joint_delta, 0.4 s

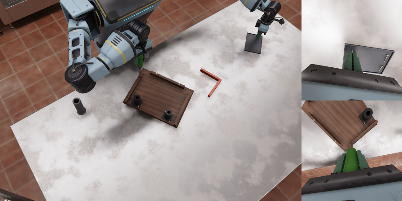R joints 123 33 -75 132 -77 101 -79, 338 -111 968, -1 -1 -100, -1 -100 1, 33. L joints 89 70 -64 56 -96 81 17, 483 667 776, 0 0 -100, 55 -83 1, 2. Torso joints 362. Base. Camera 986 -524 1961, -39 29 -88, 59 81 1

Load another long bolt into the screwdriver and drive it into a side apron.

R529494515496525509509467 L501503502504500503501499 T498 B500500500
